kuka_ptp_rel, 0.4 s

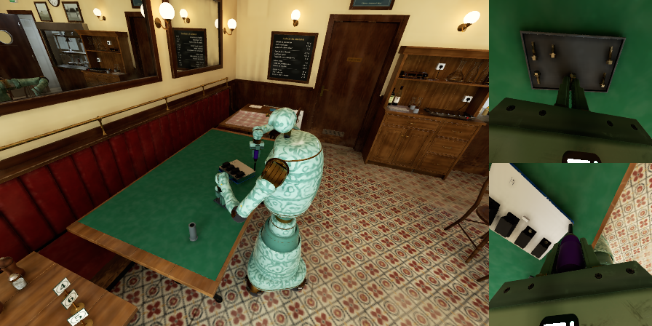R joints 119 80 -124 132 -124 93 -96, 341 -342 190, 0 1 -100, -87 -50 0, 37. L joints 32 14 -44 97 75 -131 157, 420 97 15, 0 0 -100, -89 46 0, 7. Torso joints 329. Base. Camera -81 1052 996, 30 -80 -52, -93 -37 4

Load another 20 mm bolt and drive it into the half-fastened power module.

R: PTP_REL {A1 -0.65, A2 0.13, A3 -0.22, A4 -0.19, A5 -0.34, A6 -0.74, A7 0.12}
R: GRIP(27.3)
L: PTP_REL {A1 -0.03, A2 -0.36, A3 -0.29, A4 -0.17, A5 -0.30, A6 0.07, A7 0.22}
L: GRIP(8.3)
